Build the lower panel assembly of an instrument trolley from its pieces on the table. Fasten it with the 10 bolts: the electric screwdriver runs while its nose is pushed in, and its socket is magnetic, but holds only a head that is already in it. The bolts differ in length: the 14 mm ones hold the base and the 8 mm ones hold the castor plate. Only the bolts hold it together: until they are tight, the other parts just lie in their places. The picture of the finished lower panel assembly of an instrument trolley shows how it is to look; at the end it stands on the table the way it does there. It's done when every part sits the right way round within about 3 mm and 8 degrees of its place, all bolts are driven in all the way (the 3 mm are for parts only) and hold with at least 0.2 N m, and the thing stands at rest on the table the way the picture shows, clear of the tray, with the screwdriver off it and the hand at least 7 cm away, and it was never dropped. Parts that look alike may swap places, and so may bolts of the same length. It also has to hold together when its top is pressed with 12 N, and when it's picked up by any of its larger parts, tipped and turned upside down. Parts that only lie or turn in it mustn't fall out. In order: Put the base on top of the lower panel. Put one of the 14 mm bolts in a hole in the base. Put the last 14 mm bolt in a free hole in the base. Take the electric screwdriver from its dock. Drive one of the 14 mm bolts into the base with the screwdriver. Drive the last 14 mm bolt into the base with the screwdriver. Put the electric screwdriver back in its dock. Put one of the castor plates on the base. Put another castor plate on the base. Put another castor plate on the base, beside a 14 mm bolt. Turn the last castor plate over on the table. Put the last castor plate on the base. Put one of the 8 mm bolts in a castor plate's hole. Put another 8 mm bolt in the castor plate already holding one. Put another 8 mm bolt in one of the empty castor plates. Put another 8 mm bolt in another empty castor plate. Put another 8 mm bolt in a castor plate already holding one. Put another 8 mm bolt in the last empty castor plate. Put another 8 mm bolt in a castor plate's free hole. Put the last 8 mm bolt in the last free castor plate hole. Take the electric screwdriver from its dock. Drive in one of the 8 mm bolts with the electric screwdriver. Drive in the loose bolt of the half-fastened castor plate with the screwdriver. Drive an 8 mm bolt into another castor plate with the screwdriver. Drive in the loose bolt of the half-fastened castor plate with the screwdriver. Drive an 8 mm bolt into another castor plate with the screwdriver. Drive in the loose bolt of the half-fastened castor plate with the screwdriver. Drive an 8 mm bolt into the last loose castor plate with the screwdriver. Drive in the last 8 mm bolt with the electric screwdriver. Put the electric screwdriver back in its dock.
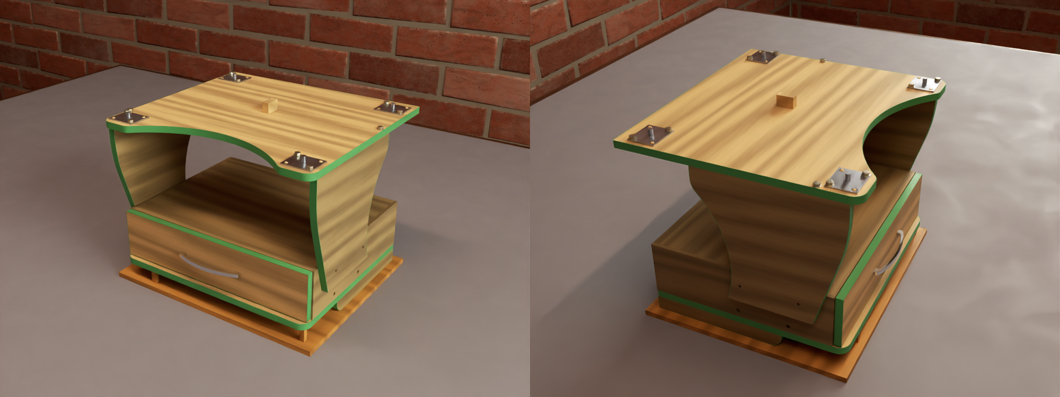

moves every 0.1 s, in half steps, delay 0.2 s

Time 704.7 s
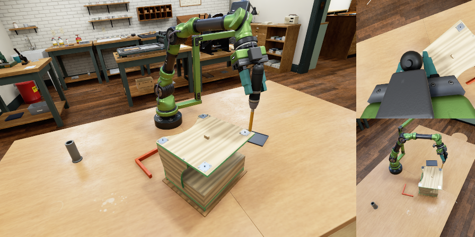C530 R556560386513585448402501478036e498523473

R500504500
R500506500
hold
R502508499
hold
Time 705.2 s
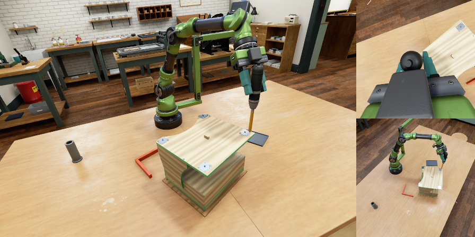C530 R556560386513584448402501478036e498523474

hold
hold
hold
hold
hold
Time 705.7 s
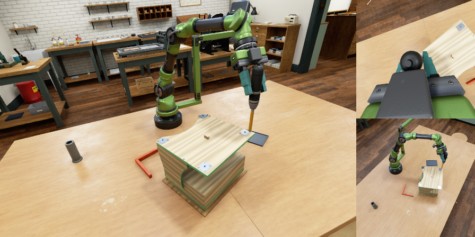C530 R556560386513584448402501478036e498523474

hold
hold
R500508500
R500510500
R502512499
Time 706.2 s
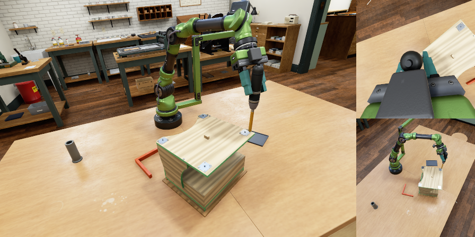C530 R556560386513584448402501478036e498523474

R502512499
R502512499
R502514499
hold
hold
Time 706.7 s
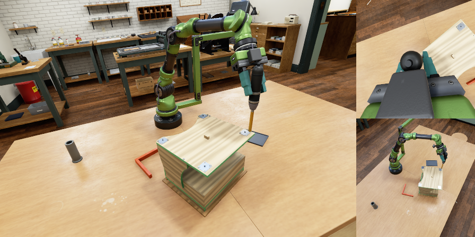C530 R556561386513584448402501478036e498523474

R502514499
hold
hold
R500514497
hold
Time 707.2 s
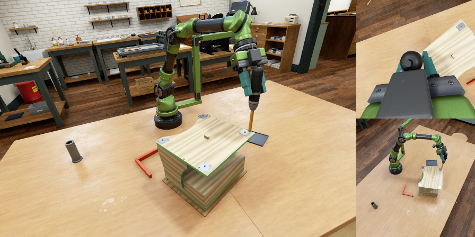C530 R556561386513584448402501478036e498523474

hold
R502514499
hold
hold
hold
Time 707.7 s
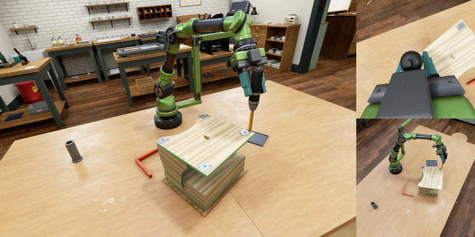C530 R556561386513584448402501478036e498523474

hold
R502514499
hold
hold
hold
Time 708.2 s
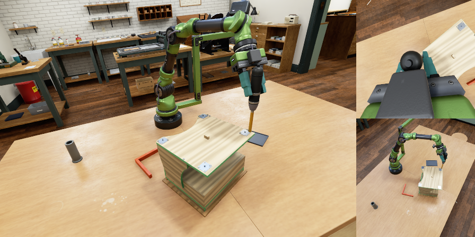C530 R556561386513584448402501478036e498523474

hold
hold
R500514497
hold
hold
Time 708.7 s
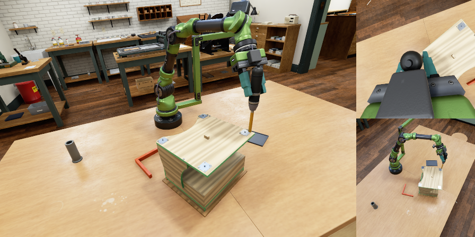C530 R556561386513584448402501478036e498523474

hold
hold
hold
hold
hold
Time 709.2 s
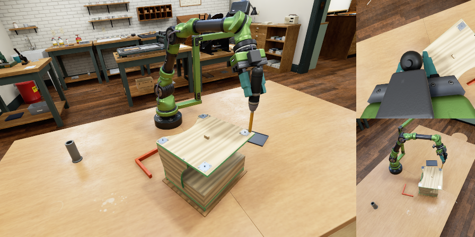C530 R556561386513584448403501478036e498523474

hold
hold
hold
hold
hold
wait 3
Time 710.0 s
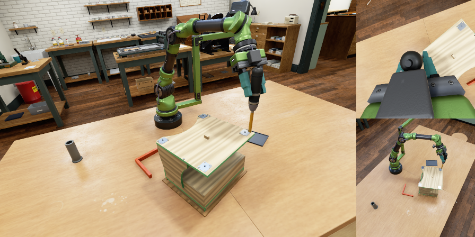C530 R556561386513584448403501478036e498523474

hold
hold
hold
hold
hold
hold
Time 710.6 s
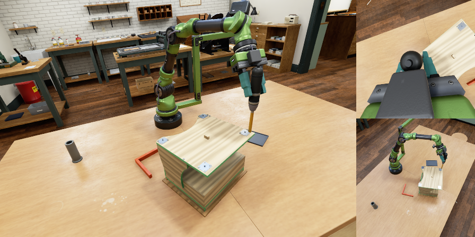C530 R556561386513584448403501478036e498523474

hold
hold
hold
hold
hold
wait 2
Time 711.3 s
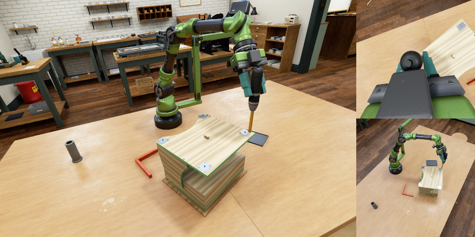C530 R556561386513584448403501478036e498523474

hold
hold
hold
hold
hold
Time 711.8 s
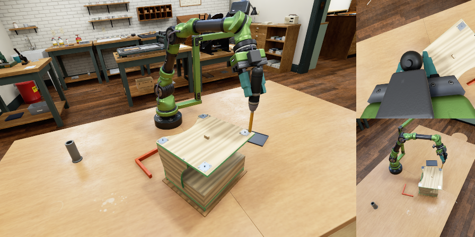C530 R556561386513584448403501478036e498523474

hold
hold
hold
hold
hold
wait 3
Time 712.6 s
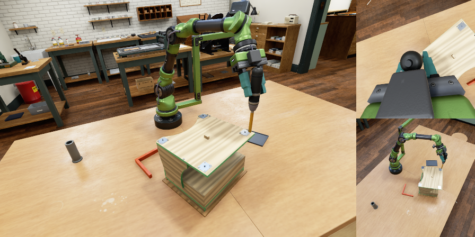C530 R556561386513584448402501478036e498523474

hold
hold
hold
hold
hold
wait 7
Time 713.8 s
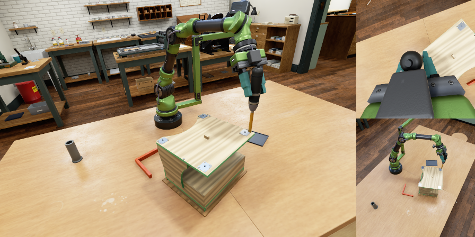C530 R556561386513584448402501478036e498523474

hold
hold
hold
hold
hold
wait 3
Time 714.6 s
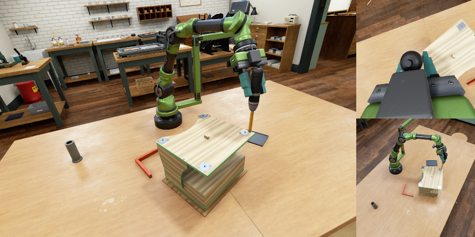C530 R556561386513584448402501478036e498523474

hold
hold
hold
hold
hold
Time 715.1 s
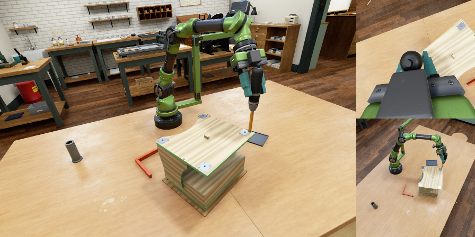C530 R556561386513584448402501478036e498523474

hold
hold
hold
R502510499
R502506499
